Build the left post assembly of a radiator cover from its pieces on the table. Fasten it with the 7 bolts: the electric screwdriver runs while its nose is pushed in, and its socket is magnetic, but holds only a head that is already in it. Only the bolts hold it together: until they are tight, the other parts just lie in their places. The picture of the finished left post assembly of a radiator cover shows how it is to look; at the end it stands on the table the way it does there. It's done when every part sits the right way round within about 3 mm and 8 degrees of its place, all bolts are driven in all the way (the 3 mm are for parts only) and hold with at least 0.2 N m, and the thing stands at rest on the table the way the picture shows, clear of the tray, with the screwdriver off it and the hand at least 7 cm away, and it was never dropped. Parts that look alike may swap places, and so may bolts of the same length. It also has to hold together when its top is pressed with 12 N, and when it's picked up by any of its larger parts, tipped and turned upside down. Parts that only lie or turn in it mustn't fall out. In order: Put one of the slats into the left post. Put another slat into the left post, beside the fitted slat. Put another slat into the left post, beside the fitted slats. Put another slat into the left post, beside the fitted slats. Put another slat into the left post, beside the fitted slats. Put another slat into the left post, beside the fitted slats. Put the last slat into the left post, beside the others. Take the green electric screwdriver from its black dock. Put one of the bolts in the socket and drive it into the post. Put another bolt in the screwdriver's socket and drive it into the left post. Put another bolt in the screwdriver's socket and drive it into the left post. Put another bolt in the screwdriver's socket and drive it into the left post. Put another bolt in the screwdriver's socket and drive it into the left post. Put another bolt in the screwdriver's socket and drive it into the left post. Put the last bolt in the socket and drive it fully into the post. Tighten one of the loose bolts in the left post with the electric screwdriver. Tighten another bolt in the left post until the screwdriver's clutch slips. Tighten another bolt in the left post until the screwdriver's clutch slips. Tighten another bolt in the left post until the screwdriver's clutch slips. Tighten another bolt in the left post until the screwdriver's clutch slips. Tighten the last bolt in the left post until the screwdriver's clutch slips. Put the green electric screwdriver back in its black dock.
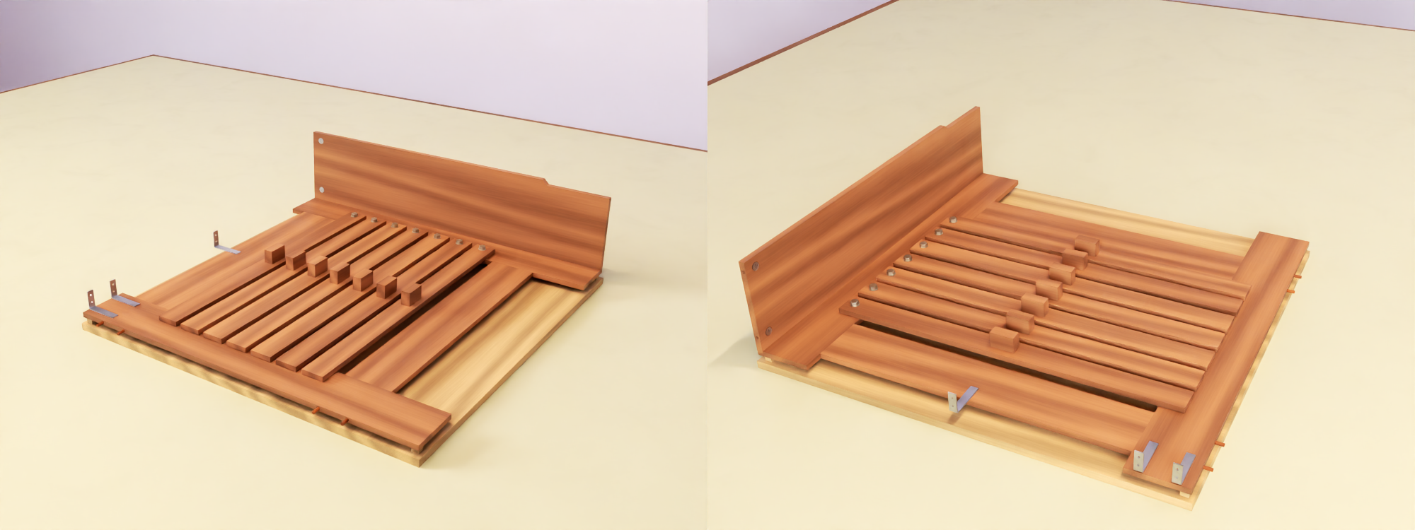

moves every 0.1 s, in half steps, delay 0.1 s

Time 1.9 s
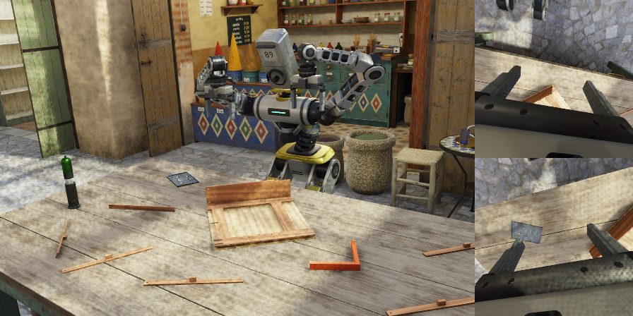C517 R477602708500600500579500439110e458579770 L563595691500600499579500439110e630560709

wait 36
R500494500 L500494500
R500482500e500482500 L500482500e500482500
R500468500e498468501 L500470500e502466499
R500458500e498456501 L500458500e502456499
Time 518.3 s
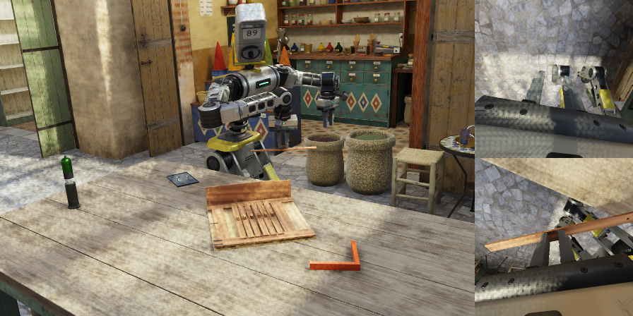C517 R538633694501598521400500504017e471588657 L598634772501600500426501433032e615594841

R499504428500512500500
R500502414500514500500
R501502404500514500500
R503502396498516500500
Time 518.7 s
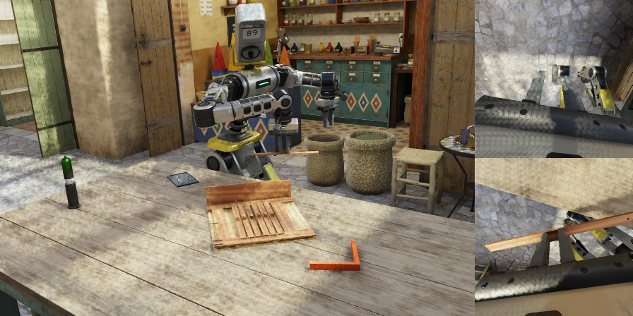C517 R538633679503598521401500513017e466587657 L598634772501600500426500433032e615594841

R504502394498518500500
R502502394498518500500
R499504396498516500500
R497504397498516500500
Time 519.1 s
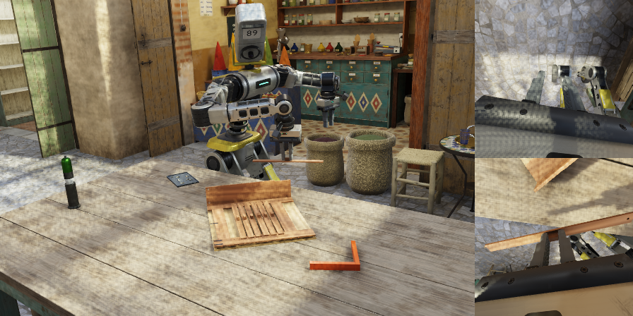C517 R539634656506598520403500525017e465586658 L598634772501600499426501433032e615594841

R491504397500518500500
R481502396500520500500
R471500403498524500500
R462500410498530500500
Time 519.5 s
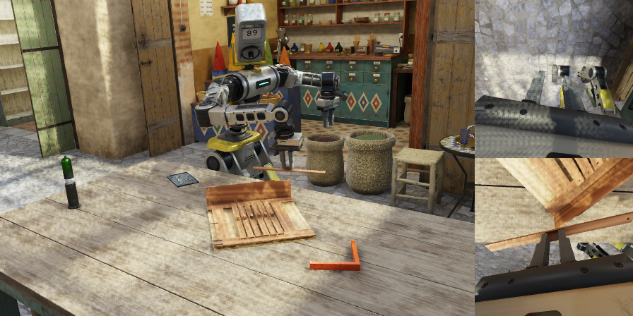C517 R535634630509598520409500540017e469586657 L598634772501600500426501433032e615594841

R447502415498542500500
R435504422498552502500
R420504432498556502500
R411504446500554500500
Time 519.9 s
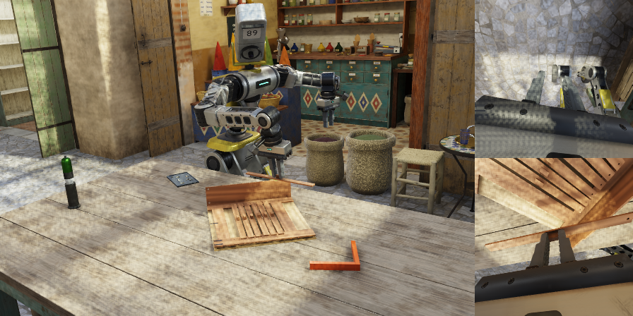C517 R525635614513598516424500565017e467586657 L598634772501600500426501433032e615594841

R403506457500552500500
R403508463500550500500
R403508465500550500500
R407516465500550502500
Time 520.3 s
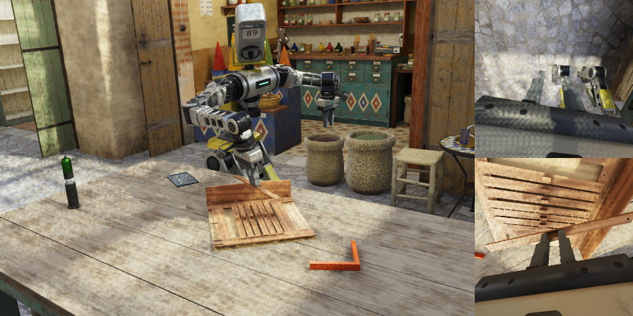C517 R504636604519598509455500590017e455584660 L598634772501600500426500433032e615594841

R417536468500542500500
R434556474500530500500
R465568485500516500500
R492568495
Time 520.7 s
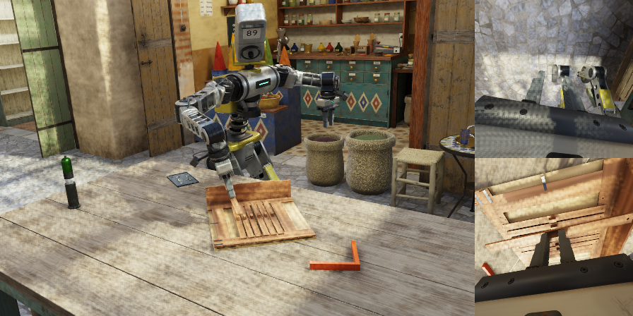C517 R486644597521598503486500599017e449584662 L598634772501600499426500433032e615594841

R502556500
R500538502
R500516502
hold
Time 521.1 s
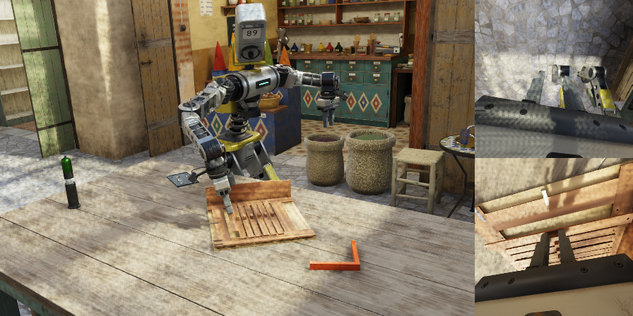C517 R485656597521598503488500599017e451587662 L598634772501600500426501433032e615594841

R500500500
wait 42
R500502500
R502510500500500502500
R502516500
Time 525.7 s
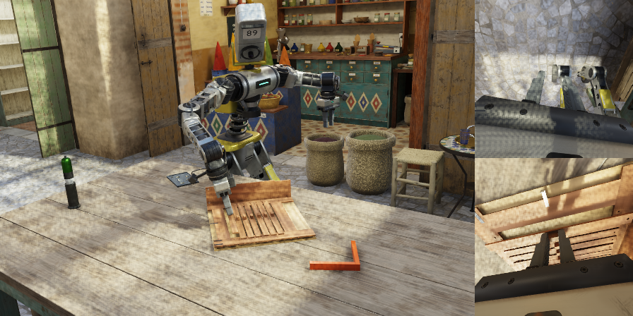C517 R484657597521598503488500599017e451588662 L598634772501600500426501433032e615594841

R502518500
R500516502
R500512502
R498508500
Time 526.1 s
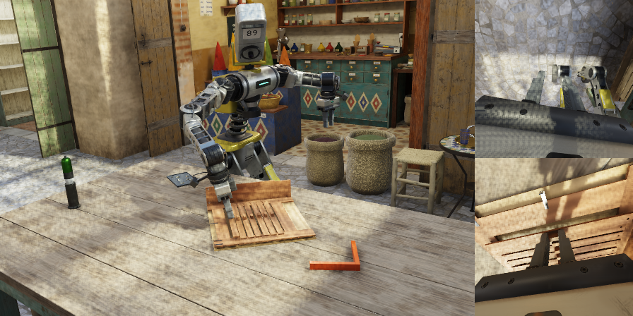C517 R485660597520598503488500599017e452589662 L598634772501600500426501433032e615594841

R498508502
R500508502
R498504500
R496502500502500500500
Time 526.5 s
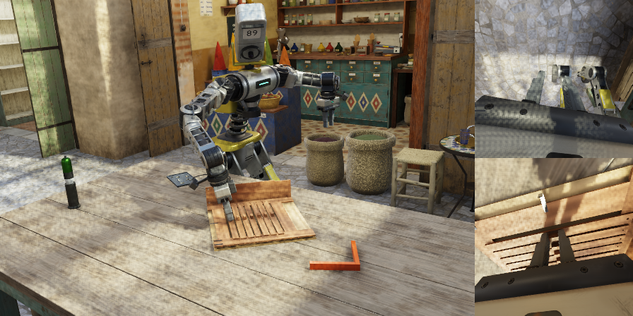C517 R485662597520598502488500599017e452590662 L598634772501600500426501433032e615594841

R498502498
R500502498
R502502498
R504502498
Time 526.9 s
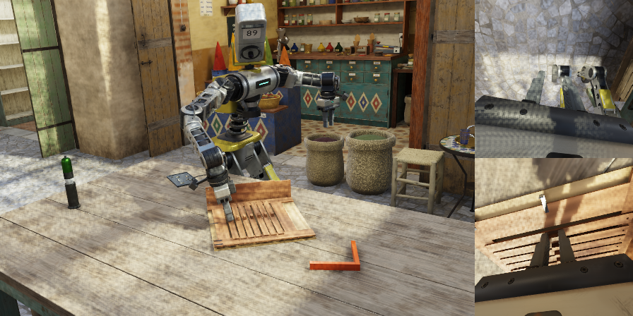C517 R484662597520598503487499599017e453590662 L598634772501600500426500433032e615594841

R506502503
R506502505
R502502504500500500500
R499502506
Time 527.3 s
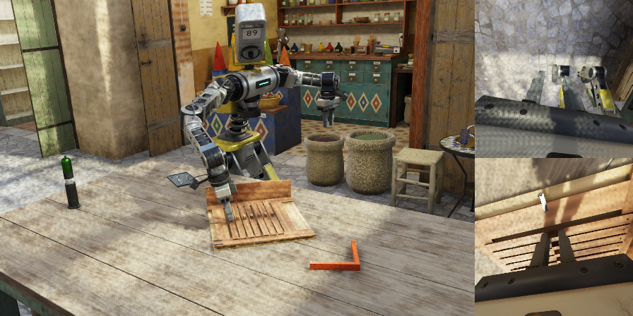C517 R485662597520598503488500599017e452590662 L598634772501600500426501433032e615594841

R497502506
R496502504
R498502500
R498502498
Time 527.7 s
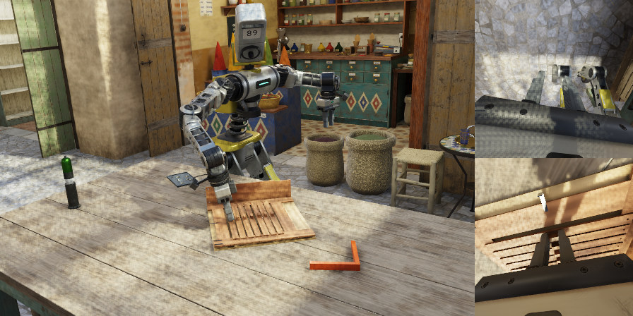C517 R485662597520598503488500599017e452590662 L598634772501600500426501433032e615594841

R500502496
hold
hold
hold
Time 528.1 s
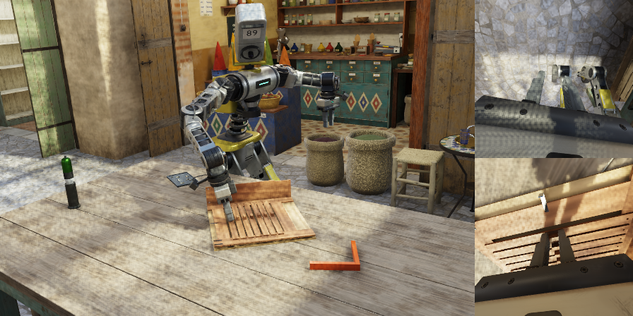C517 R485662597520598503488499599017e453590662 L598634772501600499426500433032e615594841

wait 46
R502498496500500500515
R502490496
R504474496
R504452500
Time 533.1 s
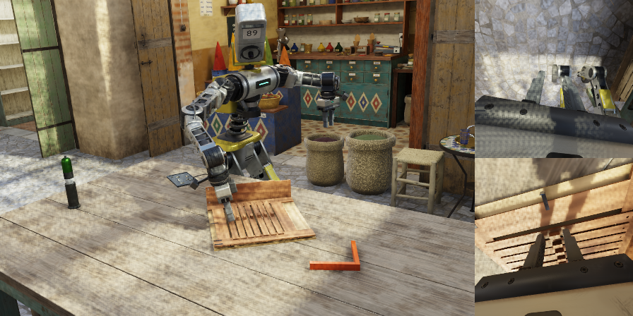C517 R485661597519598504488499599032e453590661 L598634772501600500426501433032e615594841

R519444508500494500500
R551458517498474502500
R576476523497458506500e529494489
R588484526499450508500
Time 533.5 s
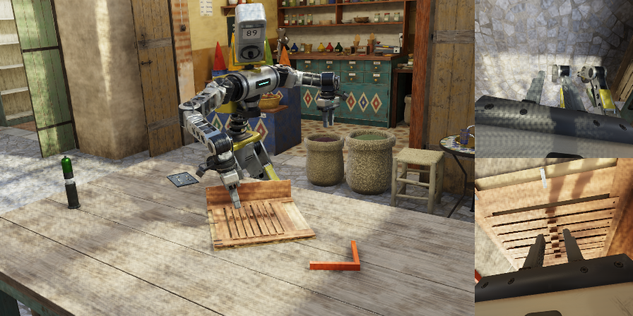C517 R493651599518598505475500597032e452587661 L598634772501600500426501433032e615594841

R588484524497450506500
R588484524495450506500
R588484526495450506500
R587486532496448504500
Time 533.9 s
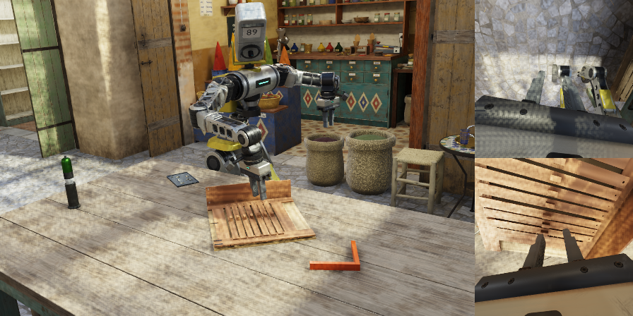C517 R512647604510599508440500580032e462587658 L598634772501600500426501433032e615594841

R583486542496446504500
R578486553496446504500
R573486563494446503500
R560484574494452503500
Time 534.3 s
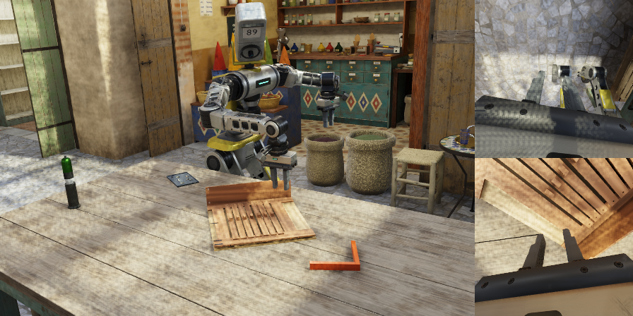C517 R530644615504600507413500549032e472588657 L598634772501600500426501433032e615594841

R547484583496462502500e496492498
R534484589498472500500
R524484595498480500500
R513484596498482500500
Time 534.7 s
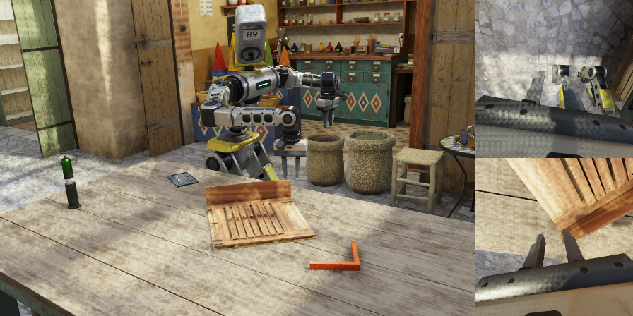C517 R540640633501600504403500524032e472587656 L598634772501600499426500433032e615595841

R506486593500484500500
R500488592500484500500
R494490592500484500500
R492488592500484500500
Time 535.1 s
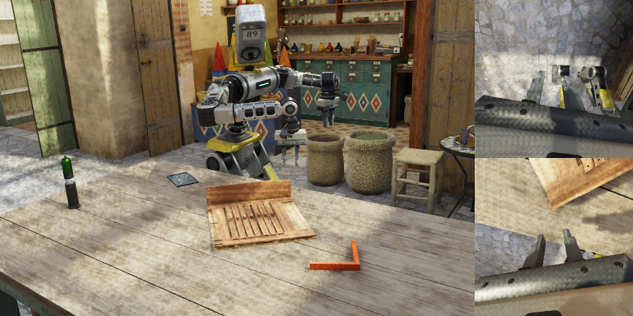C517 R541637654501600502401500510032e469586657 L598634772501600500426500433032e615595841

R491488594500484500500
R493490598500486500500
R495492596500486500500
R496492588500486502500
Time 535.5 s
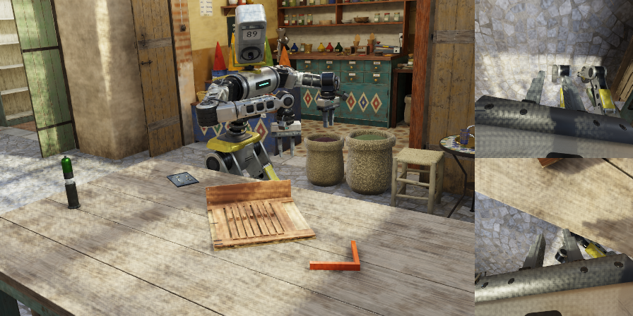C517 R539635675501600501400501498032e469586657 L598634772501600500426501433032e615595841

R495490578500486502500
R496492564500488500500
R498494546500492500500
R498498522500496500500
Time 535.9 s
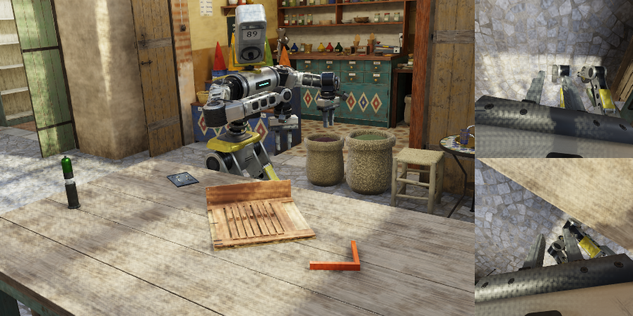C517 R538633691500600500401500489032e475587656 L598634772501600500426501433032e615595841

R499500506
hold
hold
hold
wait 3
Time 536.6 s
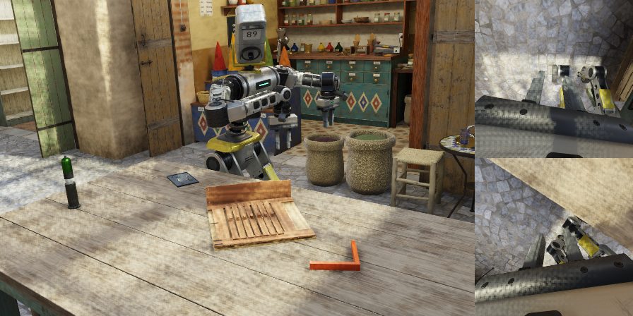C517 R538633693500600500401500488032e477587656 L598634772501600500426501433032e615595841

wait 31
B501500500
B507500500
B518500500
B531500499
B543500499
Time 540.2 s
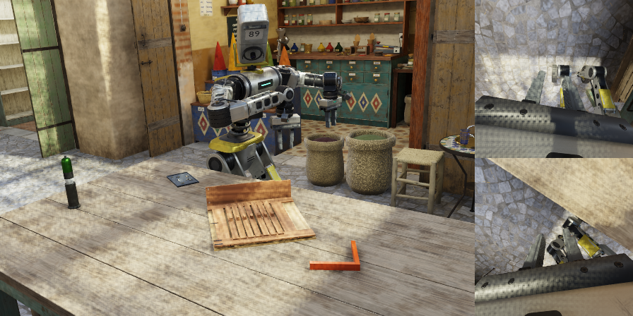C517 R542633690500600500401500488032e479587654 L602633769501600499426501433032e618595839

B553500499
B559500499
R500500498 B561500499
B561500499
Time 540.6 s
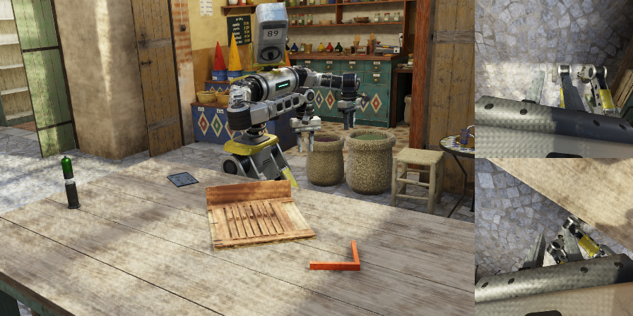C517 R561633675500600500401500488032e497587641 L622634755501600500425501433032e636595825

B559500499
L500500498 B554500499
B546500499
B535500499
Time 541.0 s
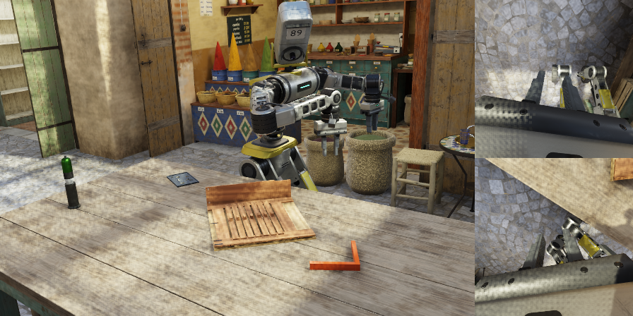C517 R581633660500600500401500488032e517587625 L642634739501600500425500434032e657595809

B523500500
R500500502 L498498504 B510500500
R498500502 L498498502 B502500496
R492498499500502500500 L496500496500502500500 B499500489
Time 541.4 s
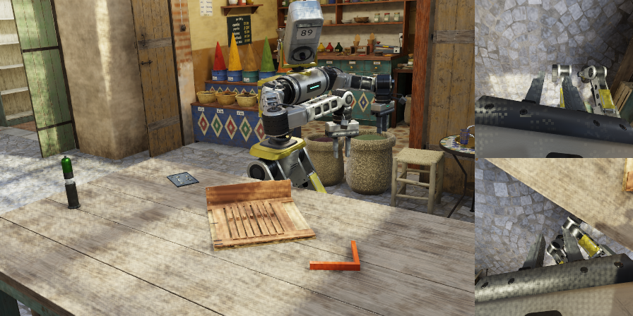C517 R588633654500600500401500489032e526587619 L649634733501600500425500434032e666595802

R484500495500506500500 L497500484500504500500 B499500480
R481502491500508500500 L498500478500506500500 B500500470
R476500493500508500500 L495500476500508500500 B501500461
R474500493500506500500 L495500474500508500500 B501500454
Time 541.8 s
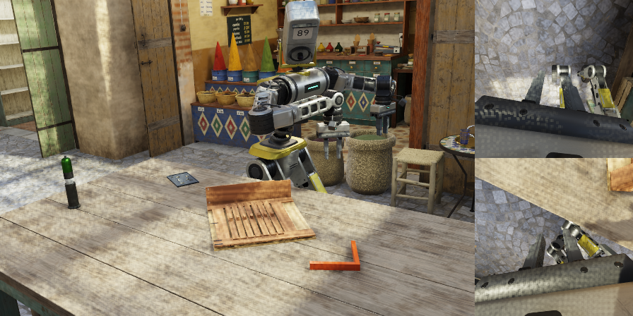C517 R577633651500600500400500500032e515587621 L646634723501600500418500442032e669596792

R476500494500506500500 L494500476500508500500 B500500447
R476500497500506500500 L493500478500508500500 B500500440
R478500498500506500500 L492500481500506500500 B500500434
R480500499500506500500 L491500481500504500500 B500500429
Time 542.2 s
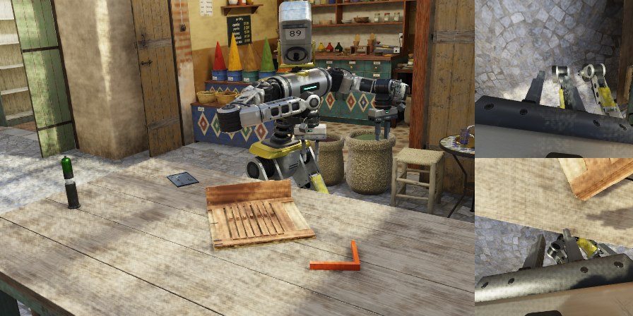C517 R555633648500600500402500522032e489586631 L639634703500600500407500463032e675597766

R484500501500506500500 L491500485500504498500 B500500425
R486500501500504500500 L491498490500504498500 B500500423
R490500501500504500500 L493500492498504501500 B500500421
R494500502 L496500495 B500500420
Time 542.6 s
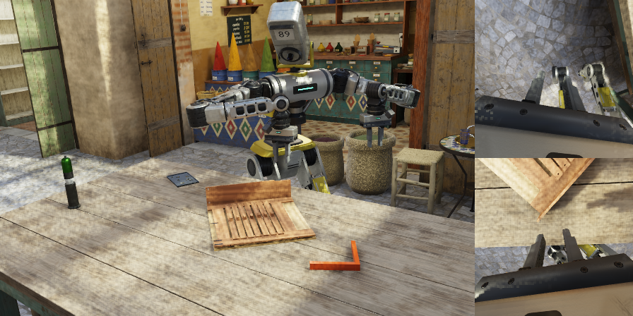C517 R530633651500600500412500547032e461585651 L625633681501600499401501488032e675597734

R496500502 L498500496 B500500421
B500500422
R502500499 L501500502 B500500425
R505500497500498500500 L505500504 B500500429
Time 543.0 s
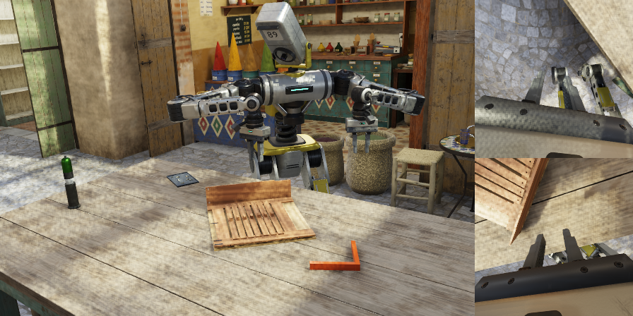C517 R507633659500600500427500568032e440585677 L607634665500600499401500513032e668597703

R509500495 L509500505500498500500 B500500433
R510500494500496500500 L511500506500496500500 B500500439
R511500492500496500500 L513500507500496500500 B500500446
R515500490500494500500 L516500509500494500500 B500500453
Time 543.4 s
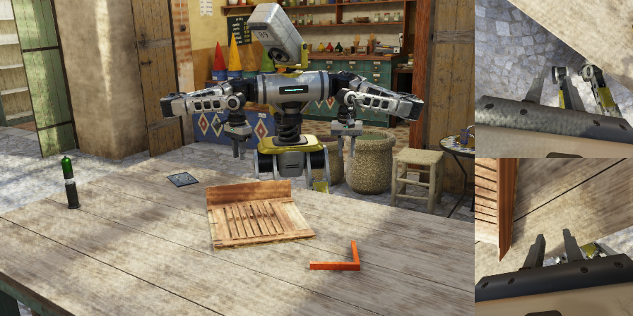C517 R493633669500600500440500580032e430585700 L592634656500600499405501531032e659597682

R516500487500494500500 L519500509500494500500 B500500460
R517500485500494500500 L519500508500494500500 B500500469
R519500484500492500500 L521500508500492500500 B500500478
R520500482500492500500 L525500510500492500500 B500500487
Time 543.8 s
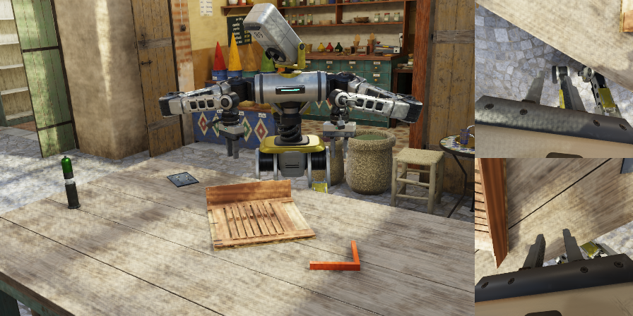C517 R488633673500600500445501584032e427586710 L586634654500600499407501537032e654597672

R520500482500492500500 L526500508500492500500
R517500485500494500500 L523500509500492500500
R515500489500496500500 L517500507
R509500494500496500500 L509500504500498500500
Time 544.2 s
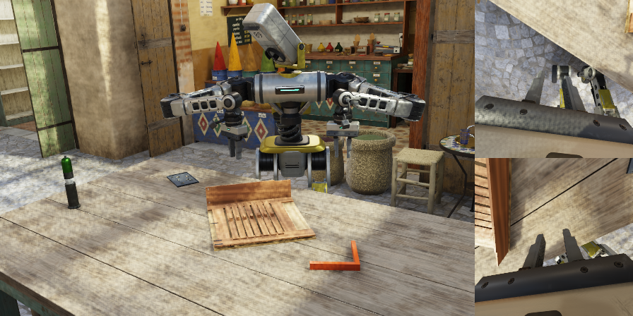C517 R491633670500600500442500581032e429588707 L590634655500600498406501533032e657595674

hold
R501500498 L502500501
hold
hold
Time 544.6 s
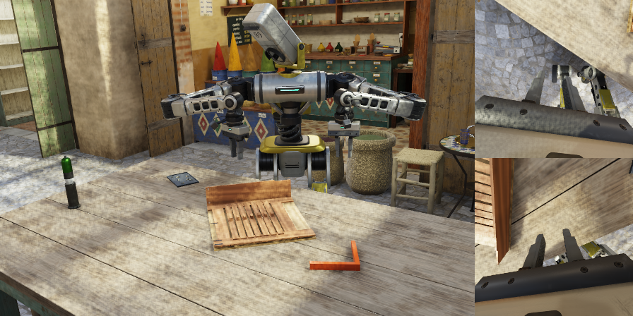C517 R492633669500600500441500581032e430588705 L591634656500600498405501532032e658595675

hold
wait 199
R503498495499498494515
R517494475493490471500
R531490456486484449525
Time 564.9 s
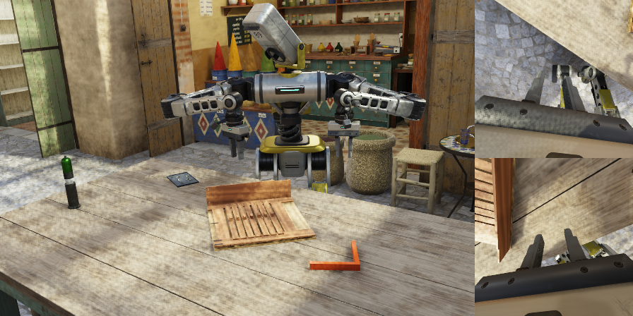C517 R493633668505600499439504579047e430588706 L591634656500600498405501532032e658595675

R535486446484480438500
R526484440484482435508
R500486430475490441500
R472490420464500453500
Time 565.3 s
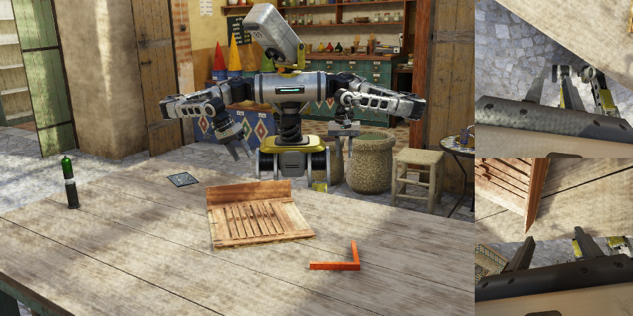C517 R499630656549587491440541569070e426590715 L591634656500600498405501532032e658595675

R447498418456512469500
R430504418452520482500
R416506428453520487500
R407508438457520492500
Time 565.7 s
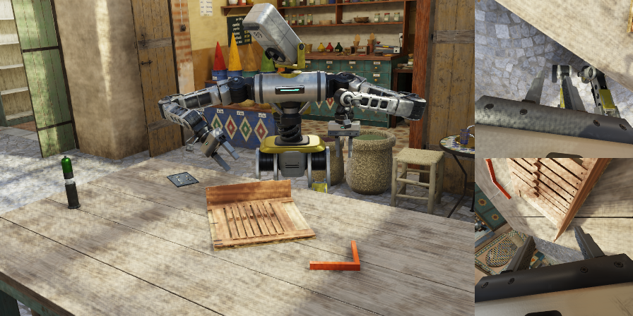C517 R486630638563567460457573554070e423592725 L591634656500600498405501532032e658595675

R399510450460524502500
R397512459465526512500
R393512468471528521500
R390510473475528526500
